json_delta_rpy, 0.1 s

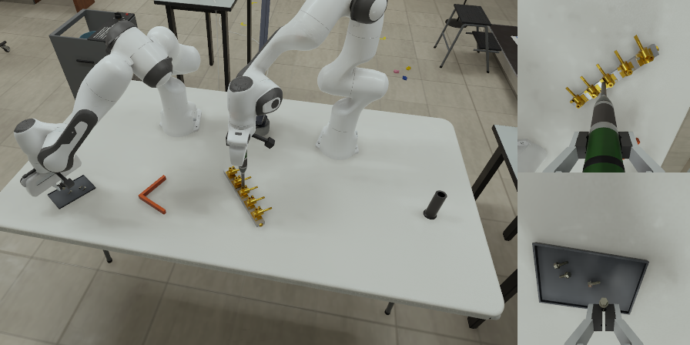R 535 -645 52, 0 5 -100, 91 -41 -2, 3. L 392 14 208, 0 0 -100, 100 3 0, 31. Camera 1295 226 1075, -69 -12 -72, -19 98 2

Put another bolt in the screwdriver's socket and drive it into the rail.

{"right": {"position": {"x": -1.7, "y": 22.0, "z": 6.9}, "rotation": {"roll": 3.6, "pitch": -0.2, "yaw": 0.7}, "grip": 0.00}, "left": {"position": {"x": 0.2, "y": 0.0, "z": -1.5}, "grip": 0.00}}
